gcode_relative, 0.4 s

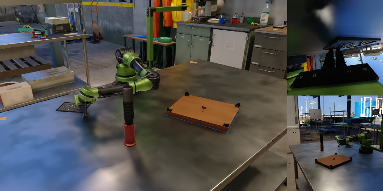R 41 -305 22, -80 22 -56, -27 -96 0, 11. Camera 1079 -730 534, -71 57 -40, 63 78 -2

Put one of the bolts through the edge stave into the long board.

G91 G1 X0.0 Y0.0 Z0.0 A0.0 B0.0 C0.0 S0.0
